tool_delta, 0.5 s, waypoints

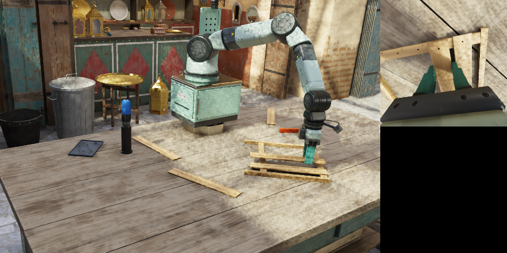R 469 601 1344, 0 100 0, -13 0 -99, 39. Camera 645, 2 35 94, 100 -4 0

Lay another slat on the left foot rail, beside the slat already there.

R500500506500500500491
